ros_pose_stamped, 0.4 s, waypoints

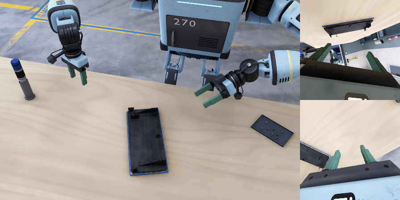R 400 -436 172, 3 1 -100, -45 -89 -2, 62. L 389 71 163, 49 -76 -42, 85 31 42, 110. Base. Camera 1185 43 959, -67 -15 -72, -23 97 1
right_pose: {position: {x: 0.3998, y: -0.4364, z: 0.1721}, orientation: {x: -0.973, y: 0.230, z: -0.016, w: 0.008}}
right_gripper: {position: 0.0620}
left_pose: {position: {x: 0.3891, y: 0.0709, z: 0.1628}, orientation: {x: 0.569, y: 0.623, z: -0.138, w: 0.518}}
left_gripper: {position: 0.1100}
base: {forward: 0.0000, left: 0.0000, turn_left: 0.000}

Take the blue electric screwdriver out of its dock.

right_pose: {position: {x: 0.3987, y: -0.5874, z: 0.2141}, orientation: {x: -0.915, y: 0.402, z: -0.007, w: 0.005}}
left_pose: {position: {x: 0.3892, y: 0.0709, z: 0.1628}, orientation: {x: 0.569, y: 0.623, z: -0.138, w: 0.518}}
base: {forward: 0.0000, left: -0.0002, turn_left: 0.000}
